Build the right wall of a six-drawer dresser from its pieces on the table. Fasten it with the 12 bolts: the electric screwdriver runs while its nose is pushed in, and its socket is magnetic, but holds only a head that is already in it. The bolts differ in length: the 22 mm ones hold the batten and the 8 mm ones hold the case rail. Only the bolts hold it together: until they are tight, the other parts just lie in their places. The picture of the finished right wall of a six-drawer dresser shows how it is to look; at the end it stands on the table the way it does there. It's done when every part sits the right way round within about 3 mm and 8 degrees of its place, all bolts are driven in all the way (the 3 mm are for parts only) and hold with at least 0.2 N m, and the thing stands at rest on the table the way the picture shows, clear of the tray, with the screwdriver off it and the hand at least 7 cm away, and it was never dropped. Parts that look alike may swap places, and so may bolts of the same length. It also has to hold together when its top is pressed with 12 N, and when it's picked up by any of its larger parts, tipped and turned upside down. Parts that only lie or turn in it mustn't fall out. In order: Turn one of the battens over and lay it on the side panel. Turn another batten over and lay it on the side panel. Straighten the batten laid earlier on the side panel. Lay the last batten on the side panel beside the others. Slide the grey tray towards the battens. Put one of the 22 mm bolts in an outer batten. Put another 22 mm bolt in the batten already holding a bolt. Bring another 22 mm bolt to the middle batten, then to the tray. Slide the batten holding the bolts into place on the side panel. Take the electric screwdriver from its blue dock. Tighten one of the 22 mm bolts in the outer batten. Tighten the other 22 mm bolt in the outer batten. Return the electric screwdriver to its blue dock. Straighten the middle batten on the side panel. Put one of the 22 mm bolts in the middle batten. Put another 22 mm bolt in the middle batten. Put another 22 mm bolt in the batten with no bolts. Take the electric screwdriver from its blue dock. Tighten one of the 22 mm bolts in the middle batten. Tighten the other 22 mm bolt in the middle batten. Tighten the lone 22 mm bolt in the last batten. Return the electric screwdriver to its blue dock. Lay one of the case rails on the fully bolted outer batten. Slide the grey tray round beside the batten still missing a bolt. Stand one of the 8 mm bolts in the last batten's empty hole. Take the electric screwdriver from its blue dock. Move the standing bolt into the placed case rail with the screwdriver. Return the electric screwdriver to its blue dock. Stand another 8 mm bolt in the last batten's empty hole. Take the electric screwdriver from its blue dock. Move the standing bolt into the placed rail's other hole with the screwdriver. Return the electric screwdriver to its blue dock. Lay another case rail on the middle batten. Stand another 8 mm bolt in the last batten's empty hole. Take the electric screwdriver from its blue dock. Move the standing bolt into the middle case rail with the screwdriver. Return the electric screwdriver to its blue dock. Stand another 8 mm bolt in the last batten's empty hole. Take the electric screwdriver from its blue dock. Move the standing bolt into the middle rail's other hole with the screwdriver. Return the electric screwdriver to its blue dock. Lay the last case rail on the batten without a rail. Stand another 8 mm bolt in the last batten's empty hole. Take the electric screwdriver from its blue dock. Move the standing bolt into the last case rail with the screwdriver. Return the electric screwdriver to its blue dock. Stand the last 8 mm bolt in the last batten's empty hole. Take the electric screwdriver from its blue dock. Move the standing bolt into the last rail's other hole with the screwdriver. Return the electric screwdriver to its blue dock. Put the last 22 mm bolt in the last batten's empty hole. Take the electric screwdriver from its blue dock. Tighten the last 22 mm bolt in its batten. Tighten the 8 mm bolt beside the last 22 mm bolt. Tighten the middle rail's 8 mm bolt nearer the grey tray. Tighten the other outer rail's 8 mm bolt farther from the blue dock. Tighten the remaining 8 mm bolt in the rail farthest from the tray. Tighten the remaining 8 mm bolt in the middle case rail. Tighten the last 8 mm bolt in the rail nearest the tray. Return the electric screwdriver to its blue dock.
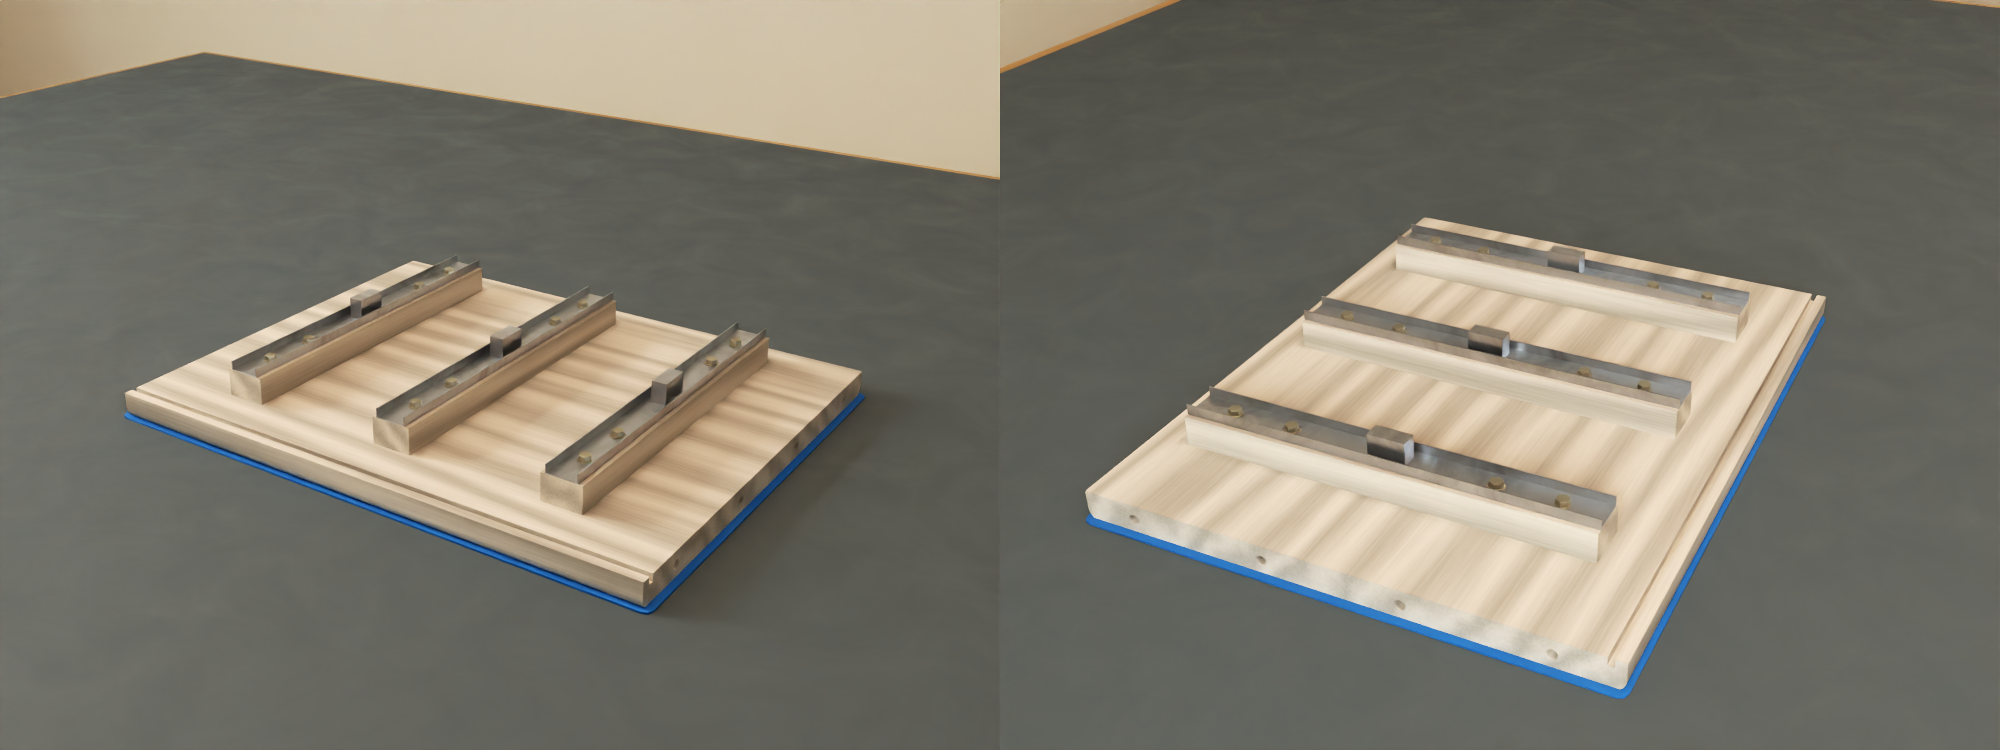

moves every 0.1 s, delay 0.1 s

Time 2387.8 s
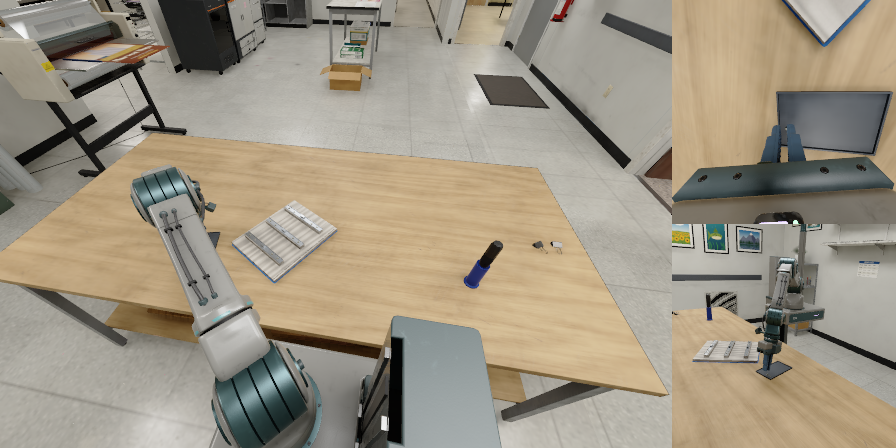C546 R373689418498598520513520403008e419584347 E420547

R500505499
R500505499
R500504499501500500500
R500504500
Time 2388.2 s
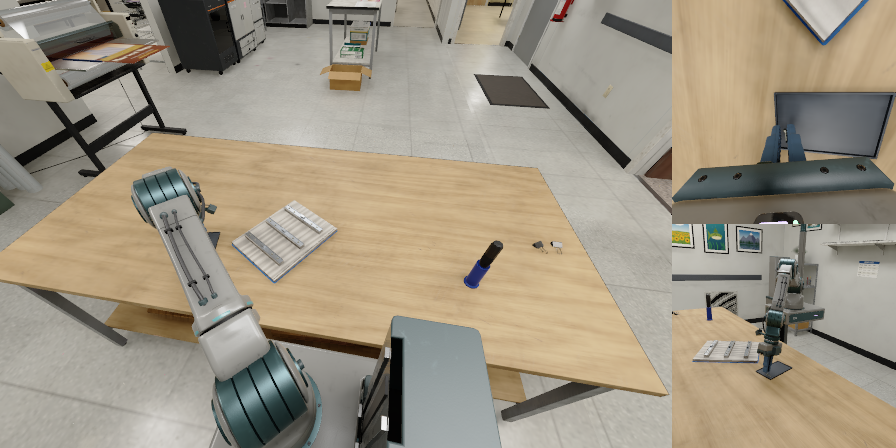C546 R373691417498598520513520403008e418585347 E420547

R500505500
R500505501
R500504500
R500504500
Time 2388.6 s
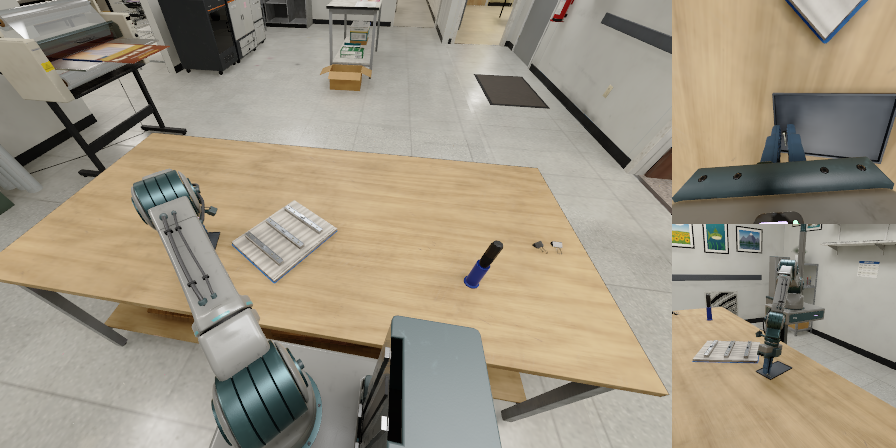C546 R373693418498598521513521403008e418586347 E420547

hold
R500502500
R500501500
R500502501
R500503501
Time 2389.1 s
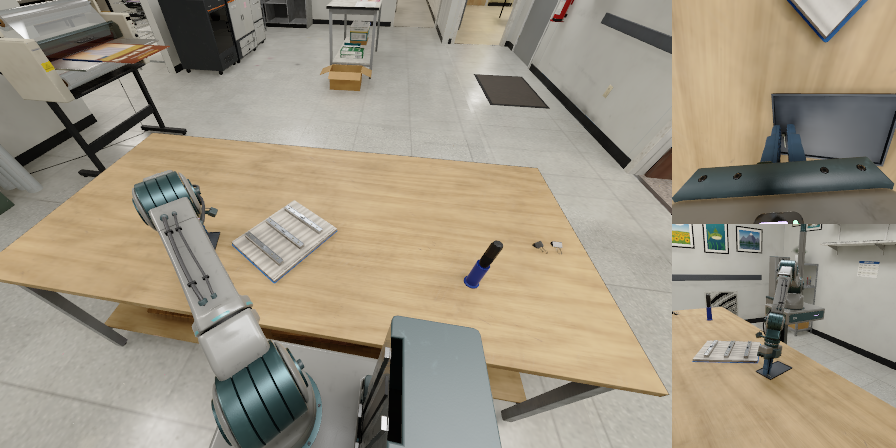C546 R373694418498598521513521403008e418587347 E420547

R500500500
hold
hold
hold
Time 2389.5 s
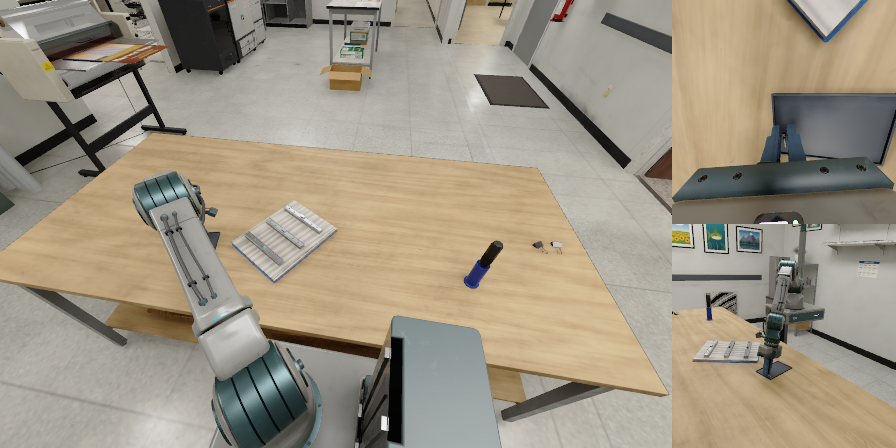C546 R373694418498598521513521403008e418587347 E420547

hold
hold
hold
hold
hold
hold
R500500500500500500491
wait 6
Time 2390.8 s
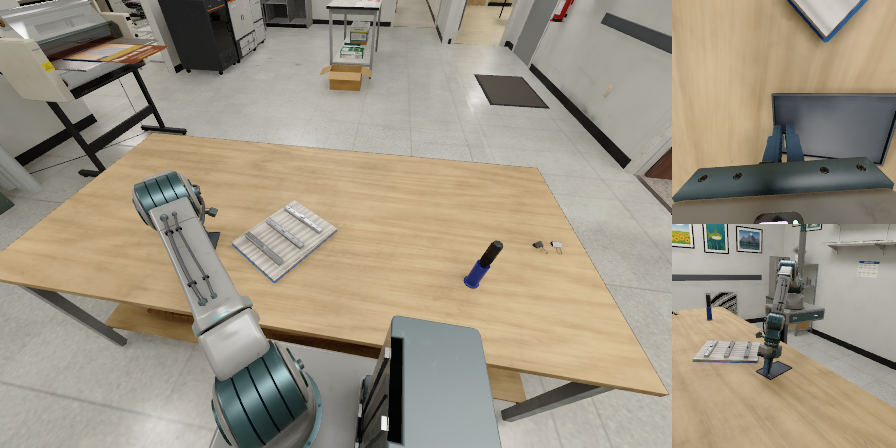C546 R373694418498598521513521403006e418587347 E420547

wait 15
R500499499
R500499497
R500499496
R500500496
R500500497
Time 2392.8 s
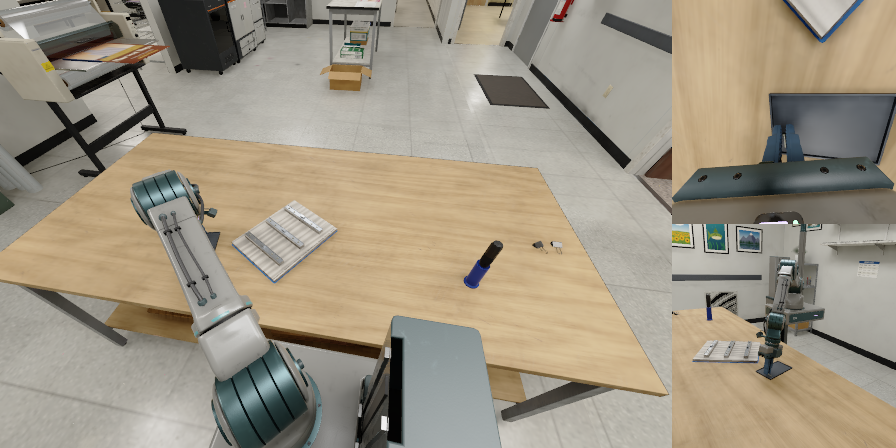C546 R373694416498598521513521403006e417586346 E420547

R500500498
hold
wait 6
R500500500500500500514
R500500500500500500504
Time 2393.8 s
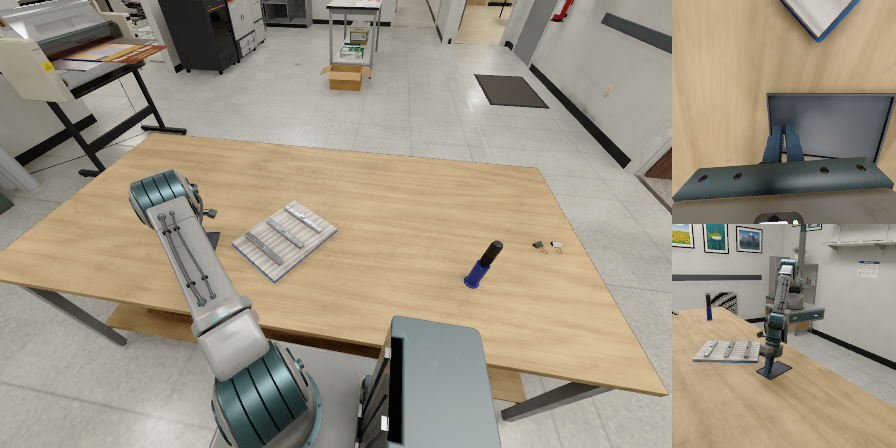C546 R373694416498598521513521403006e417585346 E420547

hold
hold
R500500500
hold
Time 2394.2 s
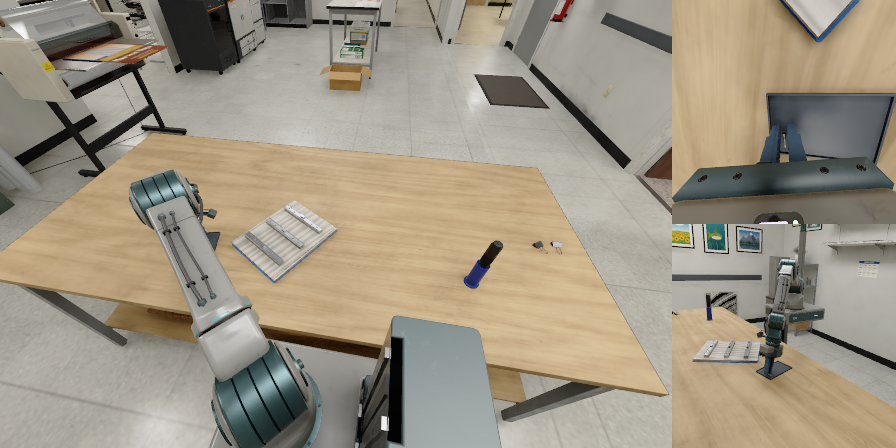C546 R373694416498598521513521403010e417586346 E420547

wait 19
R500498500
R500497500499500501500
R499494500496500504500
R498493500493499509512
R497492500489498515500
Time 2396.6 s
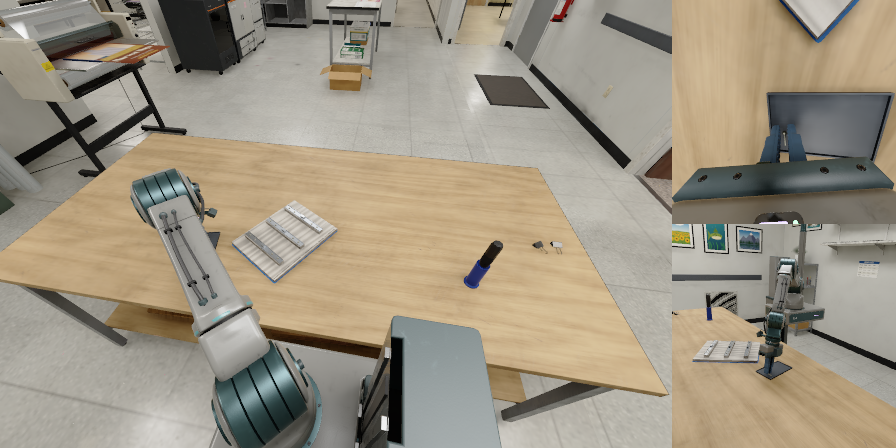C546 R373693416496598519512519403010e419585347 E420547

R496492499485498519500
R496493500486498518500
R496495500489498515500
R497497499494499509500
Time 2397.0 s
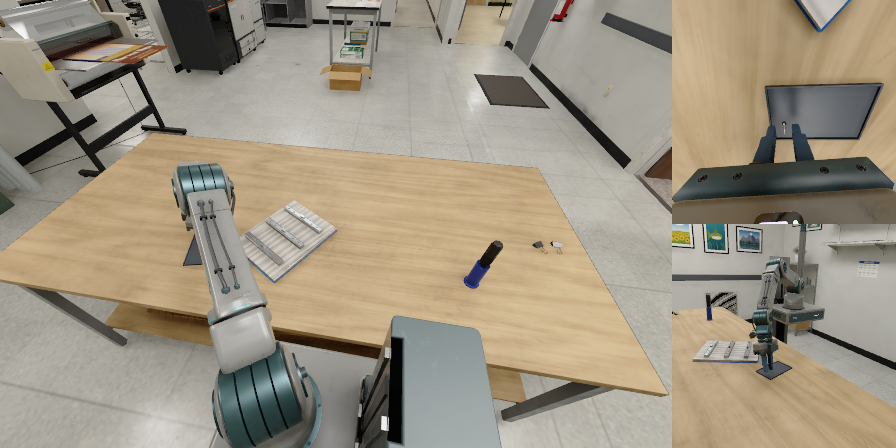C546 R371689415472596499513503401022e436588357 E420547

hold
hold
hold
hold
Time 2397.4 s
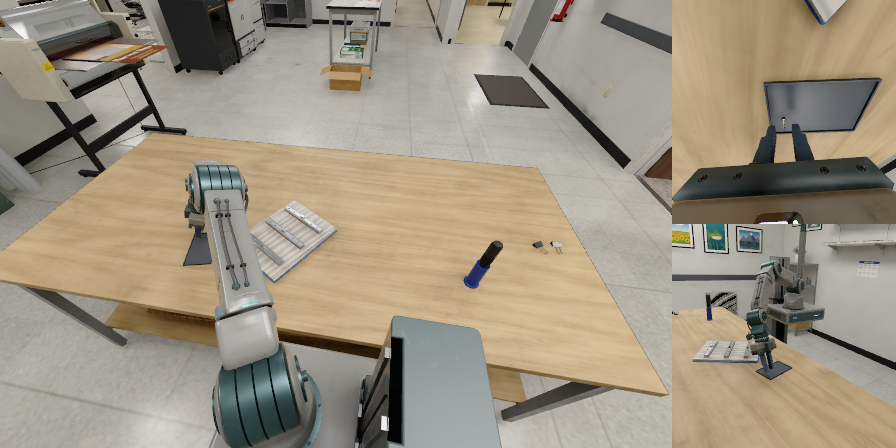C546 R370689415466594496513500401022e437589358 E420547

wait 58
R500500500500500500488
R500501500
R500503500
R500504500500501500500
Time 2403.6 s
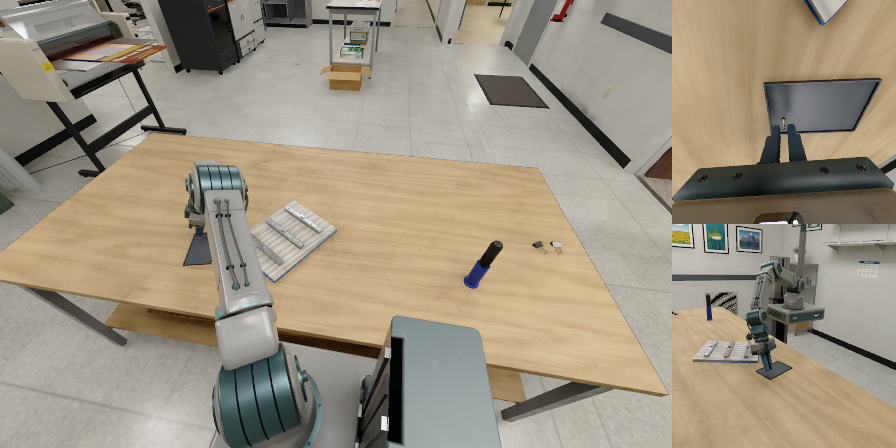C546 R370689415466594496513500401009e437589359 E420547

R500505500
R500504500500502500500
R500504500
R500504500
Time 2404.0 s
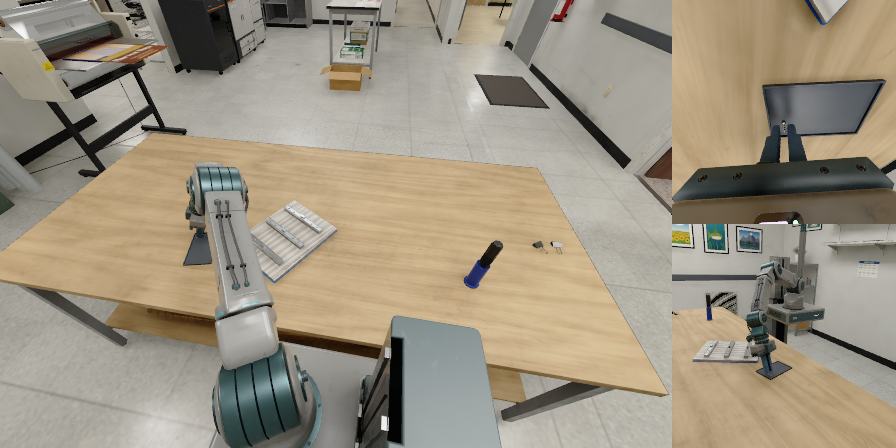C546 R370691416466594496511500401009e437590359 E420547

R500504500
R500504500
R500504500
R501504500
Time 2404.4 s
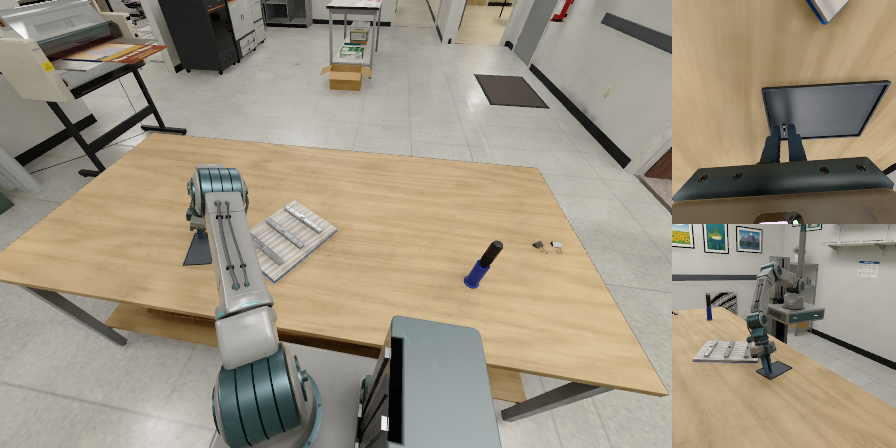C546 R370693416466594497511500401009e437591359 E420547

hold
R500502500
R499502500
R499503500
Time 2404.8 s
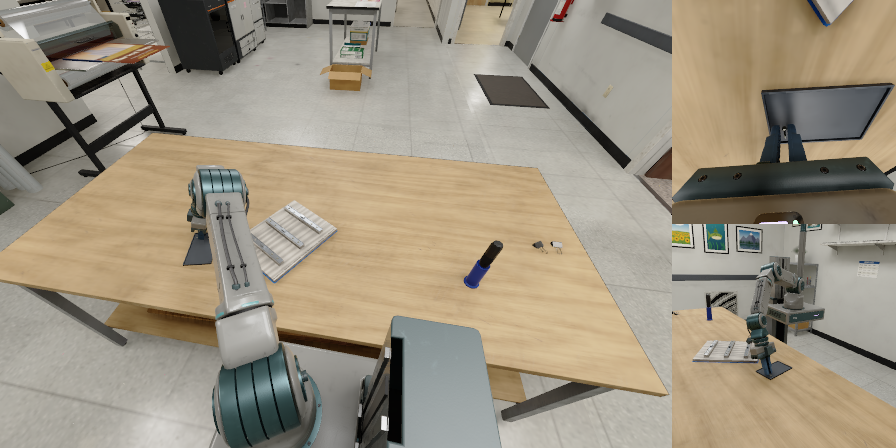C546 R370693416466594497511500401009e437592359 E420547

hold
R500500500
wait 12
R500500499500500500490
hold
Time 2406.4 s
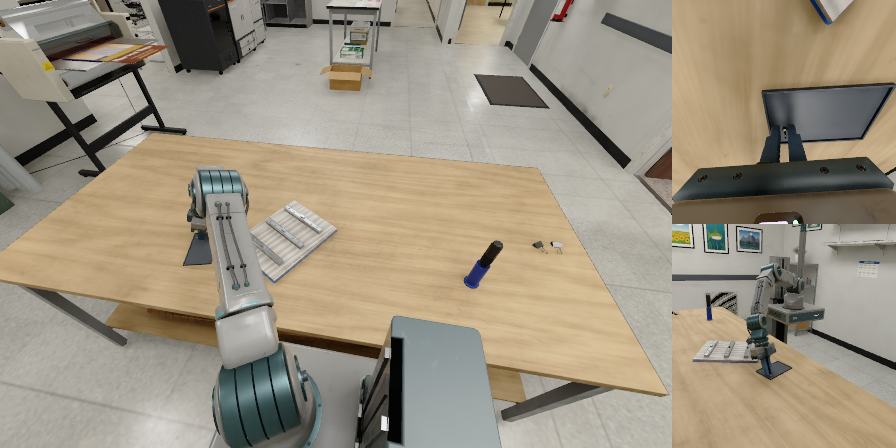C546 R370694416466594497511500401009e437592359 E420547

hold
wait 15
R500499500
R500497500
R500493501
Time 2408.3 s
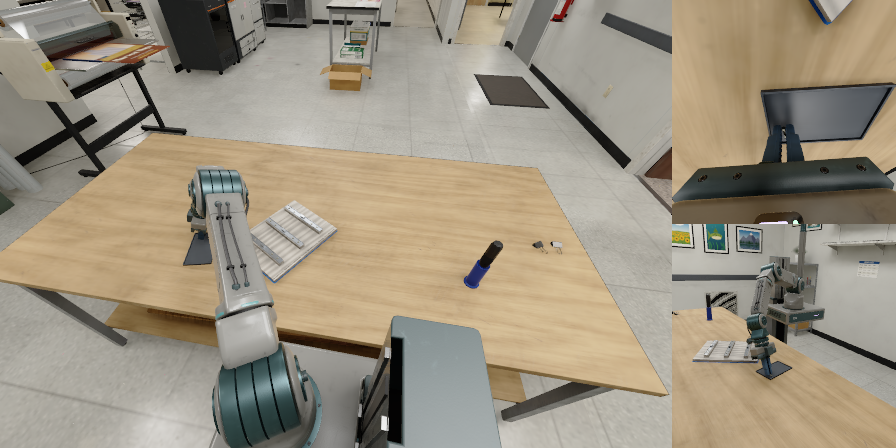C546 R370694416466594497511500401006e437592359 E420547

R501487501
R502482500501500499500
R507480497505498495500
R513481494509495490500
